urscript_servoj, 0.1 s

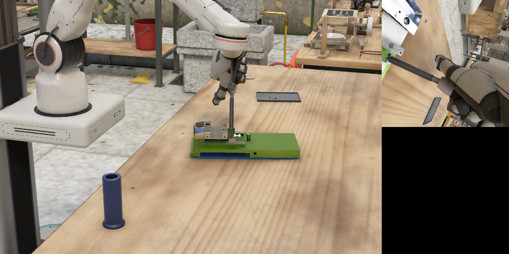R joints 12 26 99 -96 -104 0, 606 108 915, 49 71 -51, -87 43 -25, 0, tips 93 135 113, 31 49 92, 8 50 79, -17 49 74, -40 56 85. Torso joints 412. Base. Camera 948 -1615 1415, -27 90 -34, 96 29 0
servoj([0.2176, 0.4496, 1.7307, -1.6818, -1.8140, -0.0009])
rq_move(255)
set_thumb([0.093, 0.135, 0.113])
set_index([0.031, 0.049, 0.092])
set_middle([0.008, 0.050, 0.079])
set_ring([-0.017, 0.049, 0.074])
set_little([-0.040, 0.056, 0.085])
set_torso([0.412])
set_base([0.000, 0.000, 0.0000])

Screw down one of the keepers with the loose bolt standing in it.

servoj([0.2194, 0.4480, 1.7327, -1.6881, -1.8137, 0.0019])
set_thumb([0.091, 0.136, 0.113])
set_index([0.031, 0.051, 0.089])
set_middle([0.008, 0.053, 0.079])
set_ring([-0.017, 0.050, 0.072])
set_little([-0.040, 0.056, 0.084])
